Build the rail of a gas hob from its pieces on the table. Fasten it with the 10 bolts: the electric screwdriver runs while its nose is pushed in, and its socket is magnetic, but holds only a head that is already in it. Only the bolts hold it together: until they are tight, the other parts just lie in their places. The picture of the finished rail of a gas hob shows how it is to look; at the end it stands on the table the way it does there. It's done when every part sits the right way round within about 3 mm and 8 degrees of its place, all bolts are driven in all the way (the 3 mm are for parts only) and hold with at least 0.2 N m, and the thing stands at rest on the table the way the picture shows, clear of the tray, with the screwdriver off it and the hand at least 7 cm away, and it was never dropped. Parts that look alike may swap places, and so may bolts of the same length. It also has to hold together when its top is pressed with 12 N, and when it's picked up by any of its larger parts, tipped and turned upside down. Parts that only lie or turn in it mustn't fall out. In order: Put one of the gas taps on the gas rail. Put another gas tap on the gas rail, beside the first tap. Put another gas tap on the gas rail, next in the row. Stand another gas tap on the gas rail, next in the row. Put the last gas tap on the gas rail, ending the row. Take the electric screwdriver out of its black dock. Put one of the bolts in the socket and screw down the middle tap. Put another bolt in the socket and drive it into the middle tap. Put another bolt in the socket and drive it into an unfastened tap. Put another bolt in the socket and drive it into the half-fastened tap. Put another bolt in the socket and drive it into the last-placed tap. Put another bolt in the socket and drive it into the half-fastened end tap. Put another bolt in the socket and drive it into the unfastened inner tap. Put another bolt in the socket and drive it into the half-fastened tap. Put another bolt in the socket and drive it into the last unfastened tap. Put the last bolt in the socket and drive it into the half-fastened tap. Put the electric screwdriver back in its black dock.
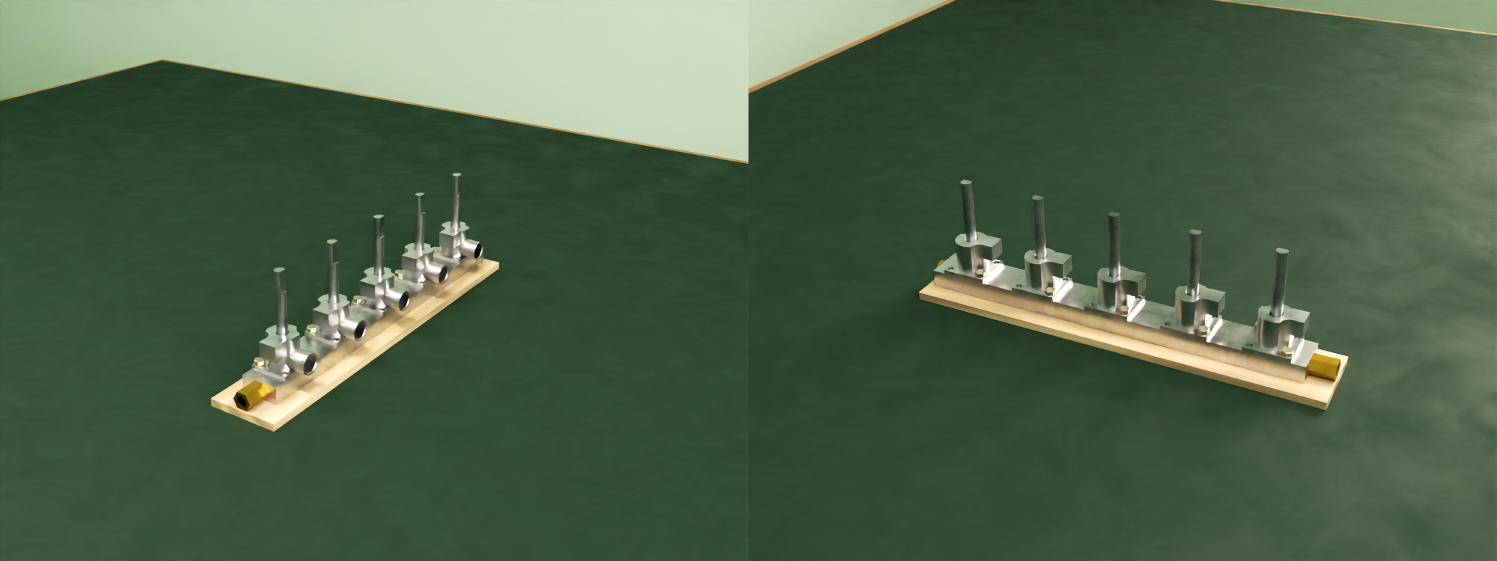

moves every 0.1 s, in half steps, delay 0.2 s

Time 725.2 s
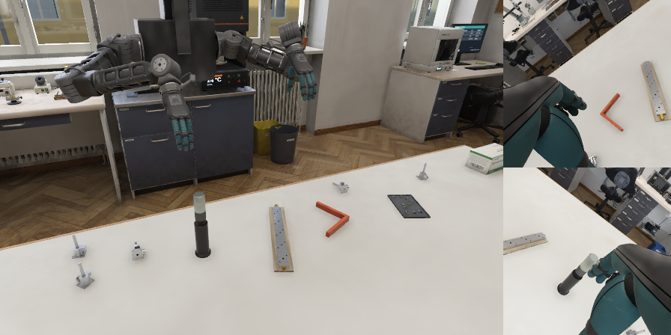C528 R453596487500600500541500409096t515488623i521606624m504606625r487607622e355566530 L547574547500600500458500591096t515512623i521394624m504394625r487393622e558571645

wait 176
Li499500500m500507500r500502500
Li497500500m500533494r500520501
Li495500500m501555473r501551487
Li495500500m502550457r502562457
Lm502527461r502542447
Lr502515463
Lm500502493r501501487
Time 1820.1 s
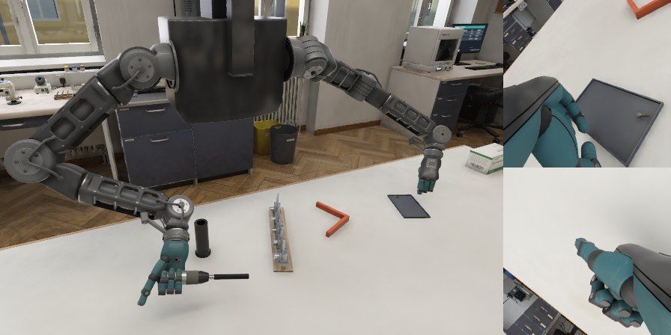C528 R460640375521483404485597480000t564596580i522533565m505530559r489530562e378585425 L666660515500600500542500591007t517471606i519442607m506456571r490459563e606569558

hold
hold
B497500506
B489500521
B480500539
B475501550
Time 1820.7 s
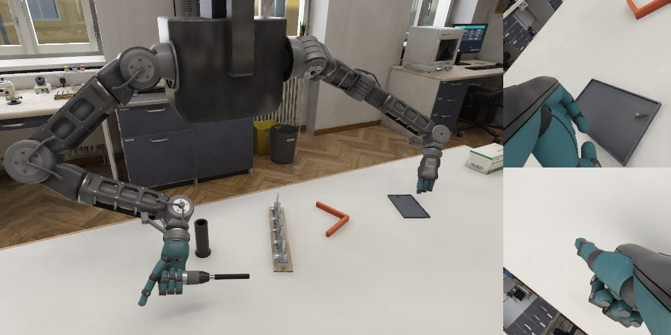C528 R463639375523483404486597479000t564596580i522533565m505530559r489530562e379585424 L665659520500600500540500592007t517471606i519442607m506456571r490459563e604569563

B475502550
R502498499 B480502539
B489501521
hold
hold
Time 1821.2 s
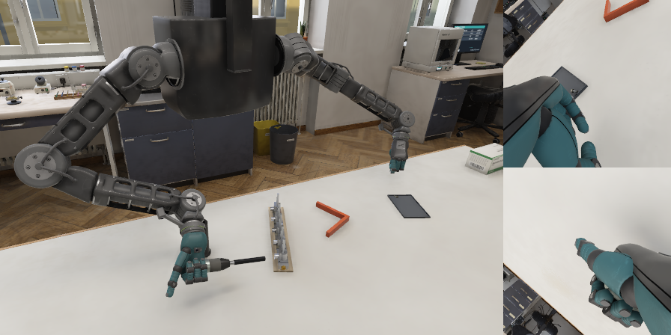C528 R476640385537483409489597478000t564596580i522533565m505530559r489530562e387585419 L654660558500600500526500597007t517471606i519442607m506456571r490459563e588569590

hold
hold
hold
hold
hold
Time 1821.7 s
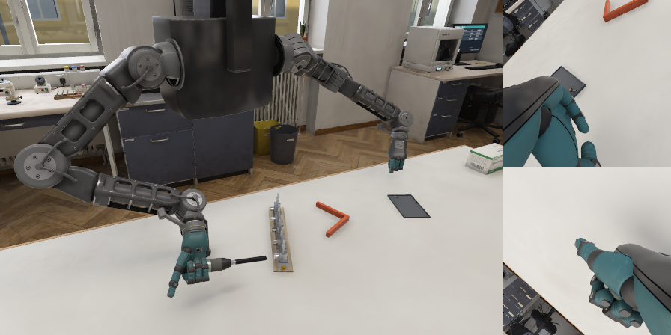C528 R476640384537483409489597477000t564596580i522533565m505530559r489530562e386585418 L654660557500600500526500596007t517471606i519442607m506456571r490459563e588569589

hold
hold
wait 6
L499500498500498500500
L499500494500490500500
L497502490500480500500
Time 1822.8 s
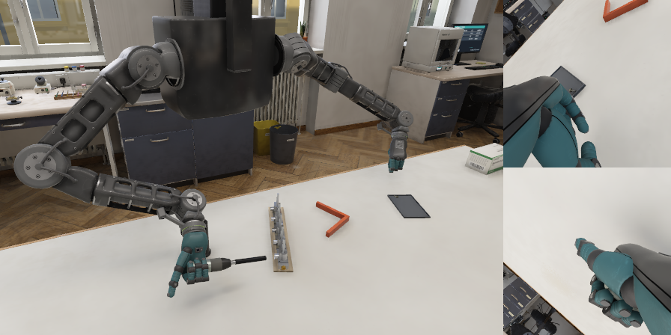C528 R476640384537483409489597477000t564596580i522533565m505530559r489530562e386585418 L654660557500600500526500597007t517471606i519442607m506456571r490459563e588569590

L494504485500468500500
L493504476500456500500
L493504472500448500500
L494504469500446500500e452512525
L494504469500446500500e448524521
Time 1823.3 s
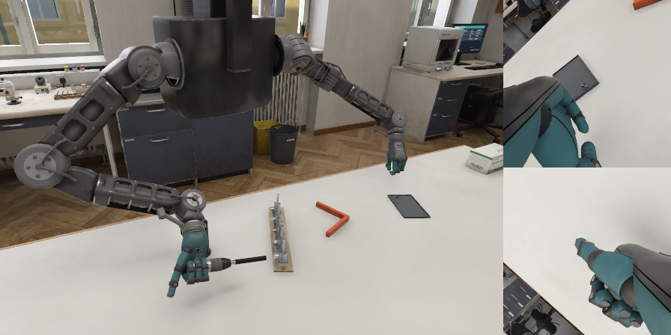C528 R476640384537483409489597477000t564596580i522533565m505530559r489530562e386585418 L653661552500600501493499600007t517471606i519442607m506456571r490459563e580569595

L494506469499446498500e449526516
L495504471499444498500e454520513
L495502471500444500500e458518508
L493504472500444500500e460526502
L493506472500446500500e452546493
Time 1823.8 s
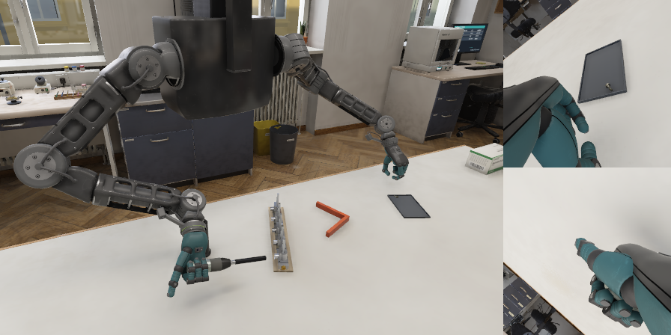C528 R476640384537483409489597477000t564596580i522533565m505530559r489530562e386585418 L651662543499600501441499581007t517471606i519442607m506456571r490459563e568575599

L491506473500446500500e445564481
L490504471499444498500
L492504470499444498500
L493506472500444500500
L495506471502444499500
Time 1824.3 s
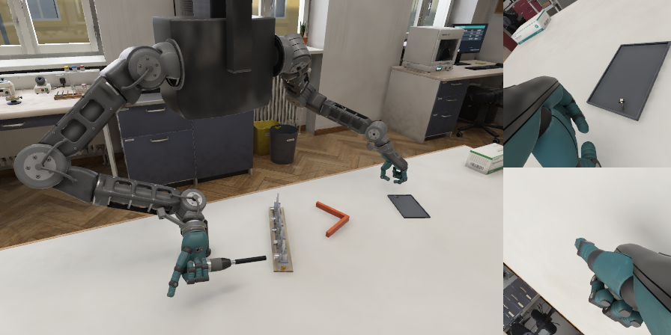C528 R476640384537483409489597477000t564596580i522533565m505530559r489530562e386585418 L649663536500600500411500546007t517471606i519442607m506456571r490459563e554591593

L495506471502444499500
L493506472502448499500
L493504476500454500500
L494504482501466502500
L496502489503480501500
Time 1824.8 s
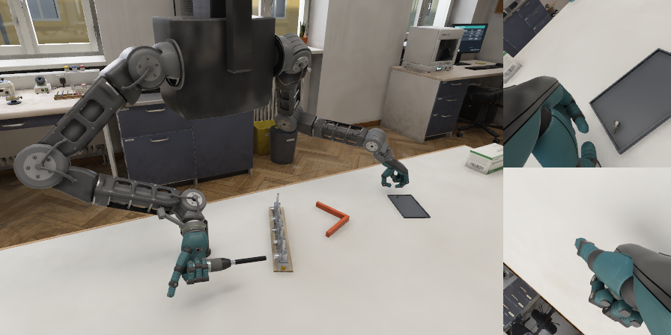C528 R476640384537483409489597477000t564596580i522533565m505530559r489530562e386586418 L647664528500600499400500495007t517471606i519442607m506456571r490459563e544609573

L500500496502492499500
hold
hold
hold
hold
hold
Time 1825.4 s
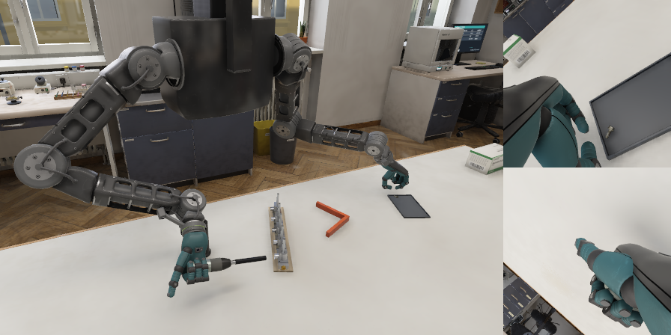C528 R476640384537483409489597477000t564596580i522533565m505530559r489530562e386585418 L647664527500600500401500490007t517471606i519442607m506456571r490459563e543611569

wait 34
L499500498
L500506493500498500500t501496499i501503498m500500499r500500499
L501510486500496500500t501492497i501506496m500500497r500500497
L501516478501496502500t501491496i501508495m500500497
L502520476501496502500t500502502i499495502m500500503r500500503
L503520482t499501503m500501504r500501505
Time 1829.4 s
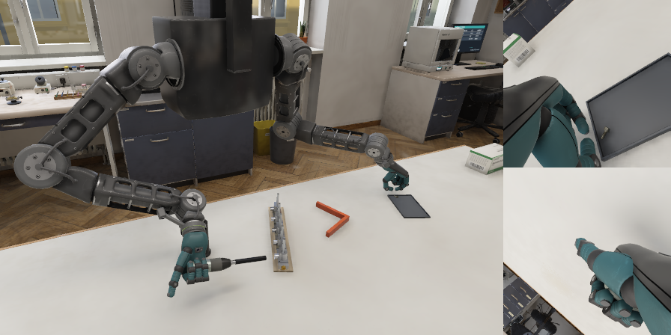C528 R476640384537483409489597477000t564596580i522533565m505530559r489530562e386585418 L647666524500600500401500487000t518464603i520448604m506456569r490459561e543613566

L502520492m500501504
L499518498m500500502r500500502
L500512500
L500508500
hold
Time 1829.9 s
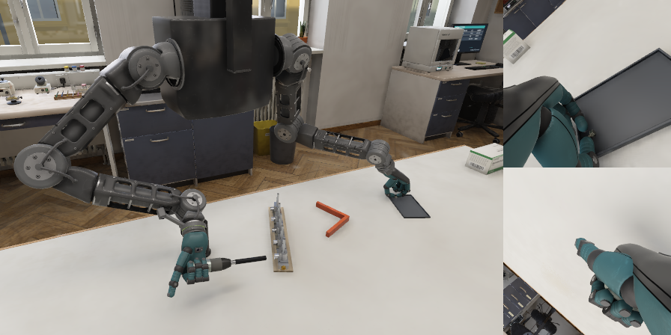C528 R476640384537483409489597477000t564596580i522533565m505530559r489530562e386585418 L648671522500600501401500486002t517465606i518441607m506457574r490460566e544614563

L497506499t501501501
Lt500496501i500504501
hold
Li500504501
Lt500498500i500504501
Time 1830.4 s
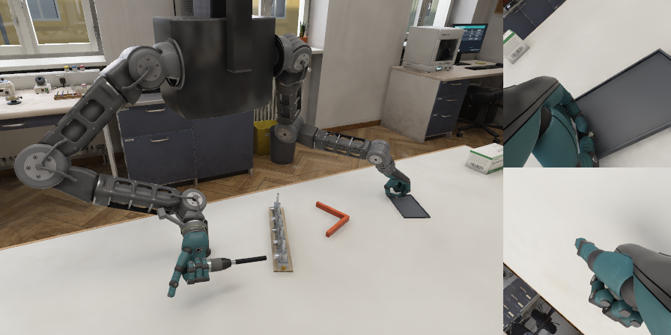C528 R476640384537483409489597477000t564596580i522533565m505530559r489530562e386585418 L649671522500600500401500486000t517462606i519444607m506457574r490460566e544614563

Lt500498500i500504501
Lt500497500i500504500
Lt501499499i501502499
Lt502492494i502508495m500500498r500500498
Lt503486490i503513491m500500497r500500497
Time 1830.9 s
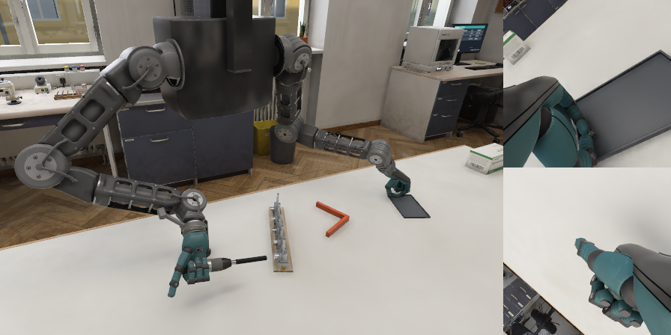C528 R476640384537483409489597477000t564596580i522533565m505530559r489530562e386585418 L649670522500600500401500486000t517461607i519446608m506457574r490460566e544614563

Lt502483489i502515490m500500497r500500497
L496502500t501489493i501511493m500500497r500500497
L496498500t501493497i501508496m500500497r500500497
L498492501t501497499i500505498m500500497r500500497
L500482500i500504498m500500497r500500497
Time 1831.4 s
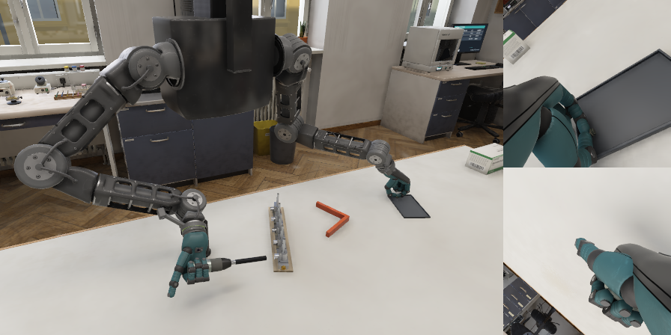C528 R476640384537483409489597477000t564596580i522533565m505530559r489530562e386585418 L648670522500600500401500486000t517459605i520447607m506457569r490460562e544614563

L502472499t501498499m500500497r500499497
L500464500i501503498m500500497
L500472500t500499499i500502498r500499498
L500488500m500499499r500499499
Lt500499500
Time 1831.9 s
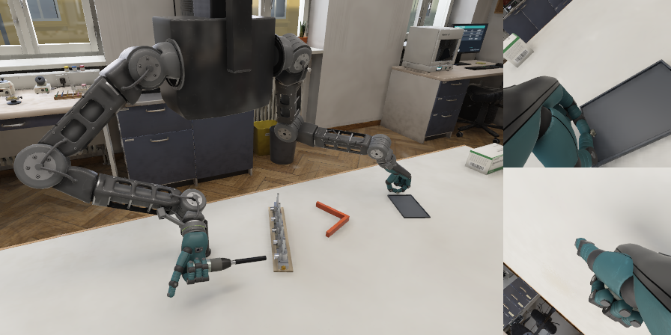C528 R476640384537483409489597477000t564596580i522533565m505530559r489530562e386585418 L648664522500600500401500486000t518460606i519447607m507456565r490459558e544613564

Li500501499m500499501r500500501
hold
Lm500500502r500500502
Li500502499
Lm500501502
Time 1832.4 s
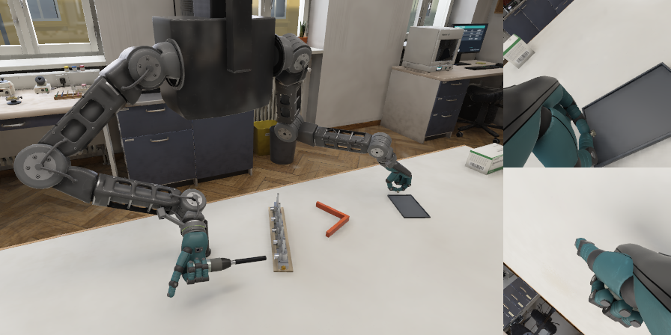C528 R476640384537483409489597477000t564596580i522533565m505530559r489530562e386585418 L648663522499600501401500486000t518460606i519446607m507456566r490458559e544613564

Lr500500501
hold
hold
hold
hold
hold
hold
hold
Lr500501501
Lm500500501
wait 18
Le503496505
Le515486526
Le530474547
Le540464558
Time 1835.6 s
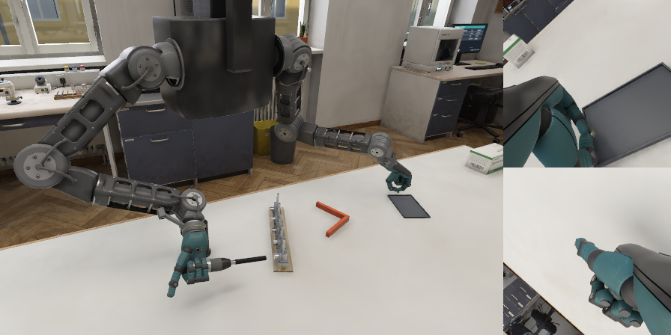C528 R476640384537483409489597477000t564596580i522533565m505530559r489530562e386585418 L648663522499600500401500486000t518460606i519446607m507457568r490459561e546612566

Le545458557
Le547456554
Le550454550
Le551450544
Le553446539
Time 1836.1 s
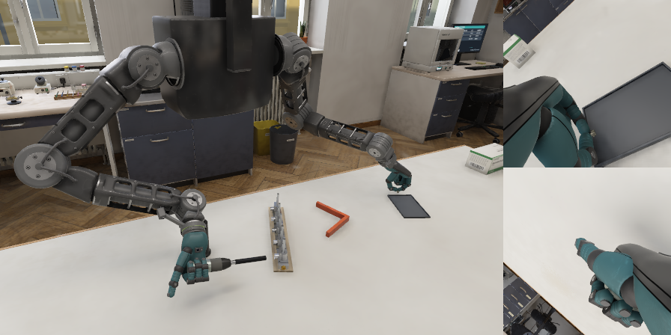C528 R476640384537483409489597477000t564596580i522533565m505530559r489530562e386585418 L648664522500600501401500486000t518460606i519446607m507457568r490459561e558601581

Le556444532
Le552448526
hold
hold
Le503498501
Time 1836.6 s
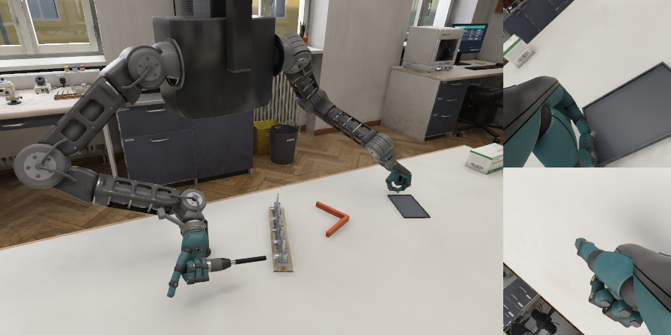C528 R476640384537483409489597477000t564596580i522533565m505530559r489530562e386585418 L648663522500600501401500486000t518460606i519446607m507457568r490459561e570589588

hold
hold
hold
hold
hold
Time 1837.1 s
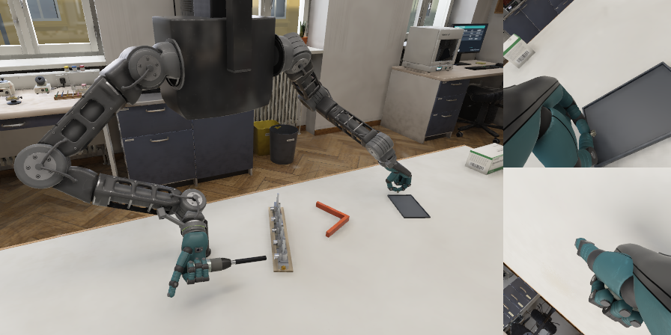C528 R476640384537483409489597477000t564596580i522533565m505530559r489530562e386585418 L648664522499600501401500486000t518460606i519446607m507457568r490459561e570588589

hold
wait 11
R508494493500498496500 L497498495
R520488486495498491500 L490498490498500501500
R540478473490496483500 L479498480
R560468463485492474500 L470496471496500500500
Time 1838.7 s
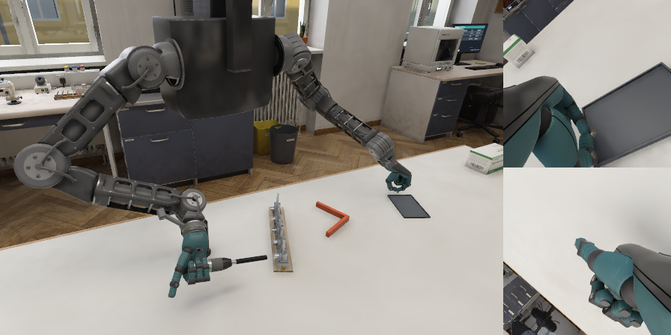C528 R478638382537480409492597475000t564596580i522533565m505530559r489530562e387586418 L647663521499600500401499486000t518460606i519446607m507457568r490459561e570589588

R575462454481488467500 L460494459494500501500e491510496
R584462454480484465500 L449496448494502501500
R589466458479480464500 L442494439494504501500
R586472462478476462500 L433492432491504501500
R587476466477472465500 L427492429488504500500e479524484
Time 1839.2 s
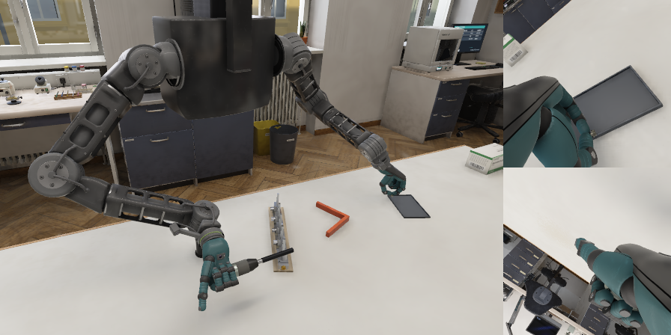C528 R500628371538450422527587458000t564596580i522533565m505530559r489530562e396592416 L633662507498600495401498488000t518460606i519446607m507457568r490459561e566593586

R589478470479468468500 L420494426488504500500
R591480473481462472500e558508473 L422490425488504500500
R590482476482460476500 L422488425487504501500
R592486479482458480500 L423490427486504499500e473526477
R596492486485454486500 L423492431485504497500
